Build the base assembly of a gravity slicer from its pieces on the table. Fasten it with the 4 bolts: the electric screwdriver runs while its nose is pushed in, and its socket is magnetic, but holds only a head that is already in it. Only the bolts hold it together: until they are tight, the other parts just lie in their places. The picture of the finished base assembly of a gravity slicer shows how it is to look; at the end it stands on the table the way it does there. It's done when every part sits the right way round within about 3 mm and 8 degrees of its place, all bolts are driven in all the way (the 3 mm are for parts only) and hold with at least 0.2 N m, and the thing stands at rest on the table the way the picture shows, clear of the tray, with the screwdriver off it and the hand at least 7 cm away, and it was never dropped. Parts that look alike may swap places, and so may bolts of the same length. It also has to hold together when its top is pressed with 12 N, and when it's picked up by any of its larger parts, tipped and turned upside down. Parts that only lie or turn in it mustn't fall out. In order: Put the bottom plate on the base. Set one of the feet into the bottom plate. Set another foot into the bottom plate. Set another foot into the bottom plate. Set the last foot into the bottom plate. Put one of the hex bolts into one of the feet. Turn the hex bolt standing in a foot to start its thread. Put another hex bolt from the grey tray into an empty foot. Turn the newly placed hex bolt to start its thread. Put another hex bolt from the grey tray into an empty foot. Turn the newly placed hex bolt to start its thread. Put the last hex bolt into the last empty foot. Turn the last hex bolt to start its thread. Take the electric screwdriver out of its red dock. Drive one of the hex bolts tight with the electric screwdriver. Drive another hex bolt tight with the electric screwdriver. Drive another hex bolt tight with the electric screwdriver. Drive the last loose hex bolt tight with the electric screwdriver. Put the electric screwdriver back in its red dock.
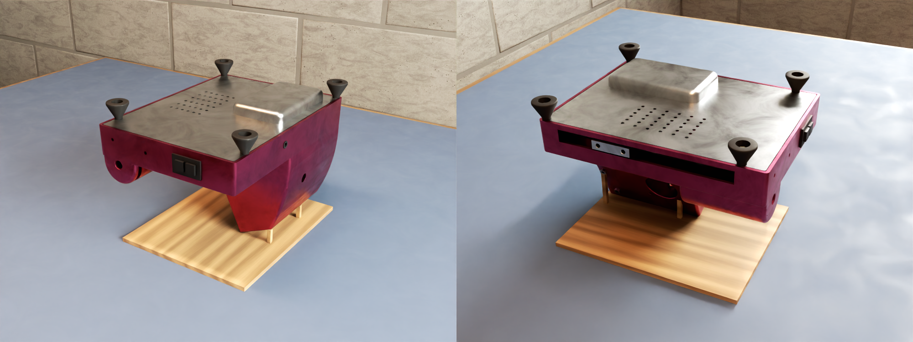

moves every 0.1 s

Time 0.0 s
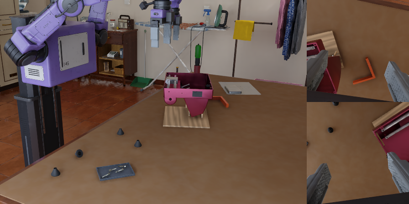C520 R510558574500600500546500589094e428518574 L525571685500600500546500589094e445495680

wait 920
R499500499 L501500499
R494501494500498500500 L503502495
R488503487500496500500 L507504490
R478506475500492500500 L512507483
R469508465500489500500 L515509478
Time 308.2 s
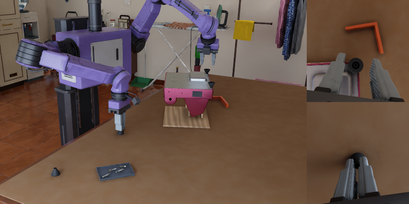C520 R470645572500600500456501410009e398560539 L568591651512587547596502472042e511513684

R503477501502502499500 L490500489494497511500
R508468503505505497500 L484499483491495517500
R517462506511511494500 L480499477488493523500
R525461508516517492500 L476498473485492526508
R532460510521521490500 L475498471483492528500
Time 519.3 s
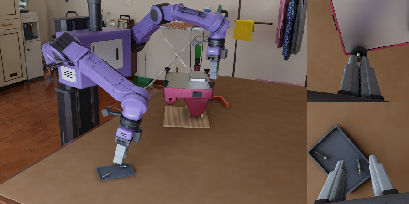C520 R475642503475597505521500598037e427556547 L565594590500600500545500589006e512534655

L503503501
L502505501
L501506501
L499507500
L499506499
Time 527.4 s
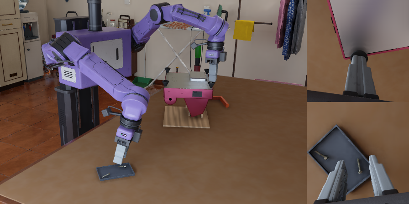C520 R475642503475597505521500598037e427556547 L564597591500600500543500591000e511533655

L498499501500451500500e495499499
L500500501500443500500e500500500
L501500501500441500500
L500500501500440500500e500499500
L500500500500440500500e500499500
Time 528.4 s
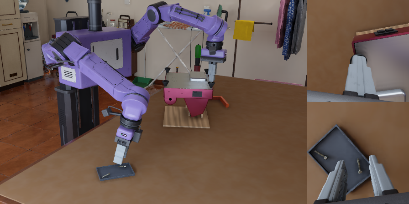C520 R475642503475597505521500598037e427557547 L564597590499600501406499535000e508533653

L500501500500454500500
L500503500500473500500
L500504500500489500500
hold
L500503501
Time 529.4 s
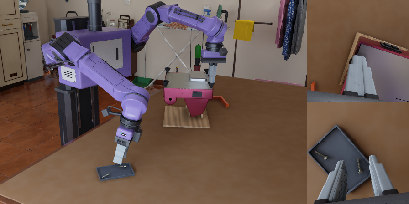C520 R475642503475597505521500598037e427556547 L564598590499600500400499494000e507534652

hold
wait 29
L500502500500504500500
L500502500500523500500
L500502500500544500500
L500502499500561500500e513499509
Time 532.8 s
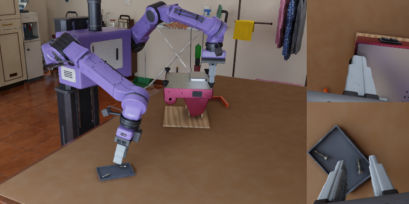C520 R475642503475597505521500598037e427556547 L564598590500600501403500523000e507533652

L501502499500568500500
L501502499500571500500
L501502499500571501500
L500502499500571500500
L500502499500571501500
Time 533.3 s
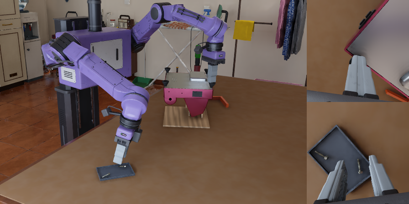C520 R475642503475597505521500598037e427557547 L563598590500600501467500594000e513533656

L500502500500571500500
L501502500500571500500
L500502500500571500500
L500502499500571500500
L500502499500571500500
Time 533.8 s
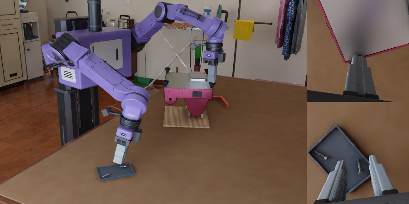C520 R475642503475597505521500598037e427557547 L563598591501600500563499578000e517533660

L500502499500571500500
L501502500500571500500
L500502500500571500500
L500502500500571500500
L500502500500571500500
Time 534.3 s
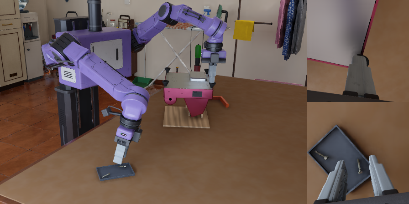C520 R475642503475597505521500598037e427557547 L563598591500600500599500487000e522535663

L500502500500571500500
L501502501500570500500
L501502500500570500500
L501502500500570500500
L501502500500571500500
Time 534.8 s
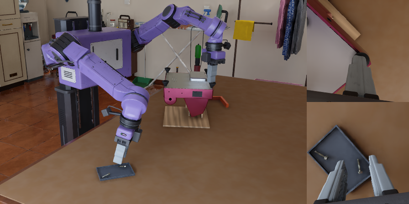C520 R475642503475597505521500598037e427557547 L564598591500600500541500409000e526538665

L501502500500570500500
L501502500500570500500
L501502500499570500500
L501502500499570500500e513513507
L502502500499570500500
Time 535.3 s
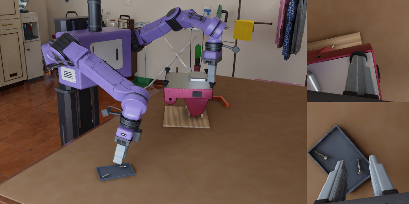C520 R475642503475597505521500598037e427557547 L564598591499600500444500417000e531541668

L501502500500570500500
L502502499500570500500e512516504
L501502499500570500500
L501502499500567500500
L501502500500548500500
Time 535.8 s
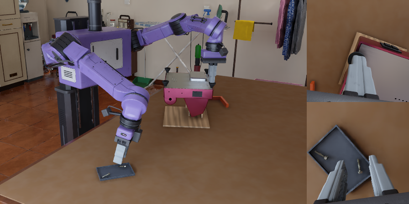C520 R475642503475597505521500598037e427556547 L564598590500600501400500501000e535547669

L501503500500526500500
hold
hold
hold
hold
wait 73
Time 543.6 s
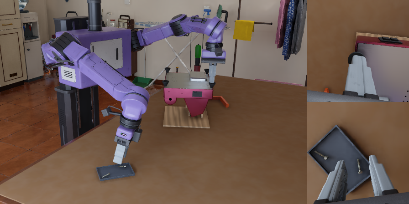C520 R475642503475597505521500598037e427556547 L564598590500600501401499516000e536548670

hold
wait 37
R500502500500500500473 L501500499500499500500
R500506499 L501496499500497500500
R500511499 L501492499500493500500
R499514499 L500489500500488500500
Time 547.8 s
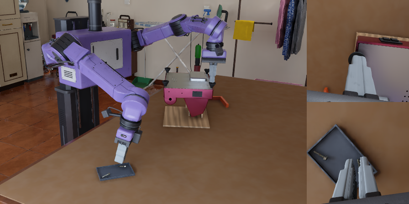C520 R475643503475597505521500598010e427557547 L564597590499600501401499513000e535548669

R499515499500499500500 L500489500500483500500
R498513500 L500490501500481500500
R499510500 L500491500500480500500
L500491500500480500500
R500502500500500500489 L499492500500482500500
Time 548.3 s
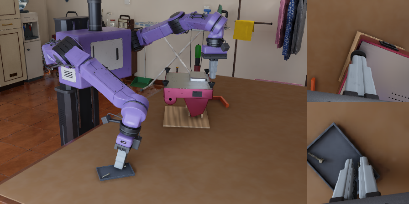C520 R475648503475597505520500598010e428560546 L564593590499600501401499487000e533545668

L500493500500484500500
R500501500 L500495500500489500500
hold
L500499500
hold
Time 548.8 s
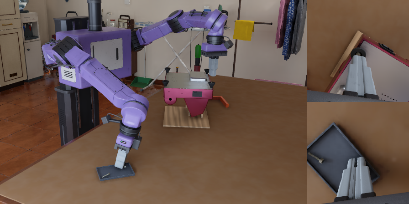C520 R475648503475597505520500598002e428560546 L564591590499600501404499472000e532544668

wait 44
R500500500 L499500500
R500493500 L493497498500501501500
R500485501 L485494496499504503500
R500472506503498498500 L472489492498508505500e498498500
R500463514507494497500 L460484490498511507538
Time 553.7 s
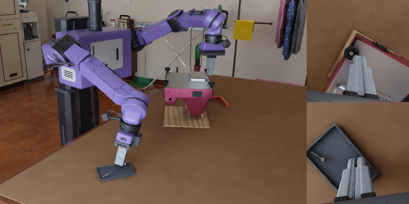C520 R475644503475597505520500598002e427557547 L560590589497600500403497476000e532543668

R500457527514489494500 L450479487497513509500
R500454539520484492500 L443476484497515511500
R501451547524481489500e466481495 L440475483496516512500
R502449550525480486500 L439474483496517512500
R502448552525480484500 L439474484495517511500
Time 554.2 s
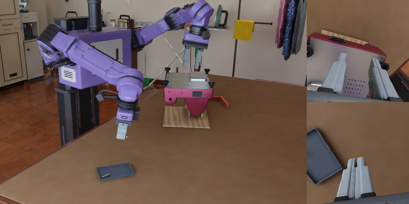C520 R476625518484595525497474597002e415548545 L537580583482598498402482497038e528540666

R502448552525480483500 L439474484494517511500
R502448552524480481500 L439474484494516511500
R502447552523480480500 L440474484493516512500
R503447552522481478500 L440474483493516512500e485501484
R503446552522482477500 L440474483492516511500
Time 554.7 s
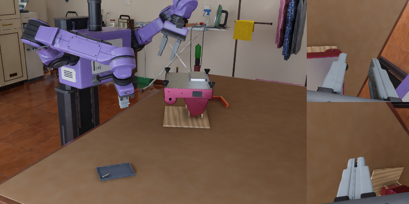C520 R477604540498585552461451578002e402544545 L512569576466594495408468523038e522538661

R503446551521483476500e473506497 L440474484492515511500
R502446550520484475500 L442477485492514511500
R502448548519486475500 L450489488493511509500
R501453544517488476500 L460502490495508506500
R502461536514491480500 L472513494
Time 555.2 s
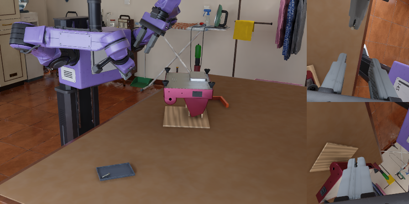C520 R478583560511566574429453553002e392546544 L489562570453588494419460543038e516538655

R501471527510493485500 L482516496498502502500
R501483516506496491500 L491513499
L497507500
hold
hold
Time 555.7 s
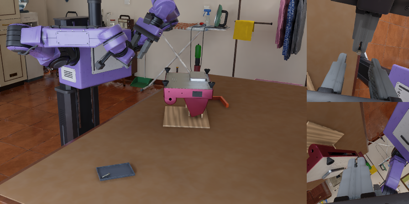C520 R478575567515558580420459544002e389548544 L484566569451587493421459545038e518540655

hold
hold
hold
hold
R500499500
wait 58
L500500500500500500479
L497504499
L494510499
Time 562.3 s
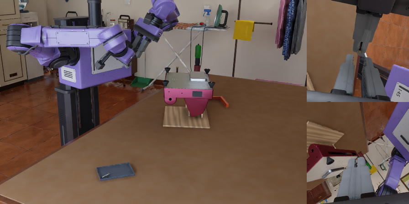C520 R478575567515558580420459544002e389548544 L484567569451587493421459545017e518540655

L492513499
L492513499
L495509499
hold
hold
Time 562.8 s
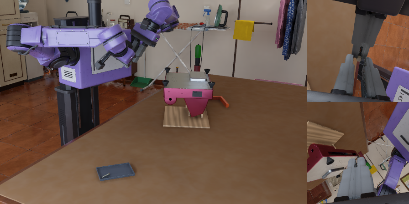C520 R478575567515558580420459544002e389548544 L481571569451587493421459545017e519541655

hold
L500499500500500500483
hold
hold
hold
L500500500
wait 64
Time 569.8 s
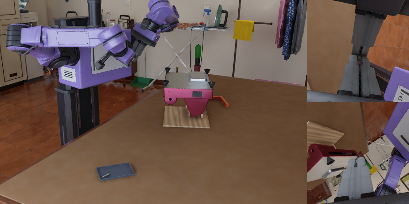C520 R478575567515558580420459544002e389548544 L481571569451587493421459545007e519541655

R500500501500500499514
R500500501500500499511
hold
R500500500
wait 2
R498501497
R494504492
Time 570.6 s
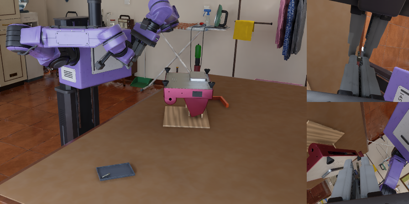C520 R478575567515558580420460544013e389548544 L481571569451587493421459545007e519541655

R488508485 L502498502500499500500
R483512478499500501500 L505493504501498499500
R482518470496500503500 L510492512504493498500
R485526464490500505500 L514496523509485497500
R489534457484500508500 L517502534513477496500
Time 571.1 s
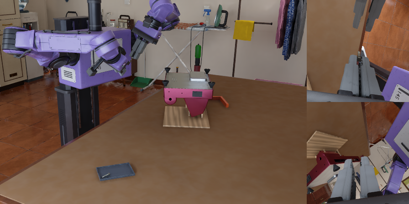C520 R472581557514561578421459546013e386550543 L484569572453588493417459538007e520538658

R493541451479500510500 L519507542515472496500
R494546445476501512524 L519509546516469495500
R494548442474501512500e519501498 L519510547516468495500e514481545
R493548441473501512500 L519510547516467494500
R493548441473501511500 L519510547516466494500
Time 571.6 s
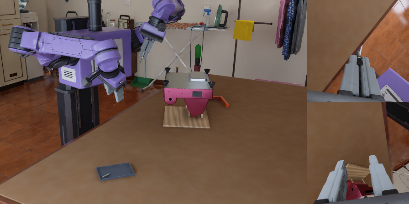C520 R469599535504584555428464559037e392550542 L492573590462592494408462490007e527530676

R494547441473502511500 L519510548515466494500
R494546441472502510500 L520510548514466494500
R495545440472502510500 L520511548513466494500
R495545440472502509500 L519510547512465493500
R495545439472502508500e517513497 L518510547511465493500
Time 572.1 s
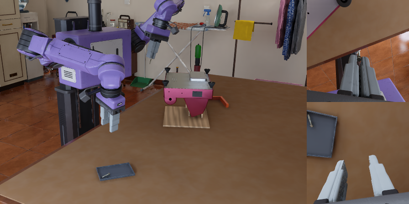C520 R466619510490597521434478572037e401552542 L501577610473596495423476440007e527522696

R495544440471502507500 L519509546510465493500
R495543444473502507500 L520509547510465493500
R496540453477502506500 L520508547509464493500e495499543
R497536466483501504500 L520508547508464493500e504510542
R499530480 L520509547507464492500e511520542
